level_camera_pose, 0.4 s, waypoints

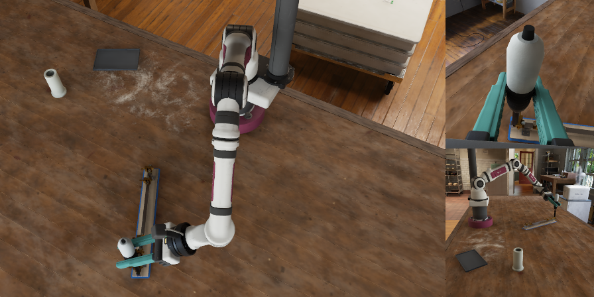R -229 951 343, -88 46 -4, -5 0 100, 30. Camera 1848, -1 84 55, 100 1 0
R443738336412546496495500600030

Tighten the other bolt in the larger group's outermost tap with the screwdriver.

R443735336412547495494500600000
